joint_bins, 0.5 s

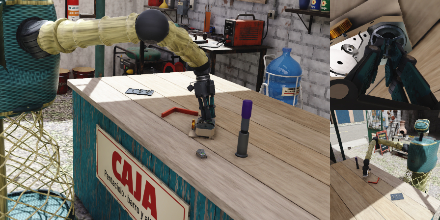R joints 117 60 45 104 -98 -73 121, 729 -487 60, 8 -28 -96, 98 20 2, 13. Torso joints 578. Base. Camera -352 -1967 643, 48 82 -30, 87 -49 6

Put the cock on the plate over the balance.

131 129 128 129 129 126 127 27 128 128 128 128
